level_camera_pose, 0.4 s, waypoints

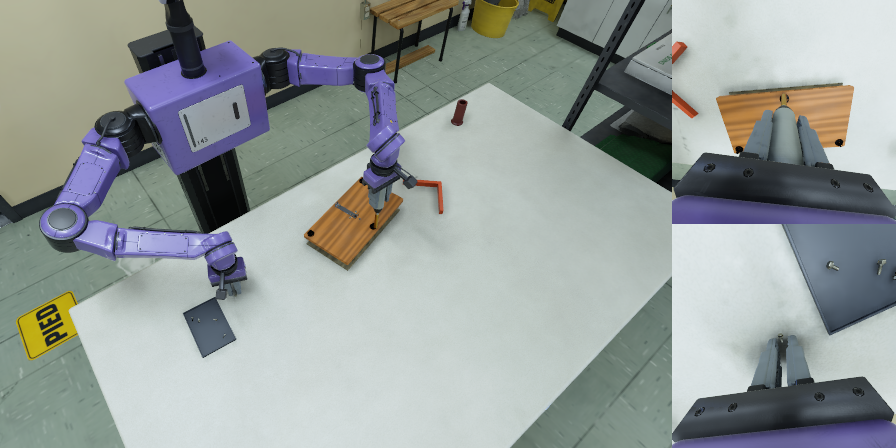R -288 1076 588, 0 100 0, -97 0 -24, 13. L 126 903 779, 1 100 -1, -80 0 -61, 32. Base. Camera 1088, 0 79 61, 100 0 0
R428769397500600500403500476013 L532726445501600499420500439032 B500500500

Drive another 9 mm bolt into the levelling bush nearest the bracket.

L531726445501600499422500437000
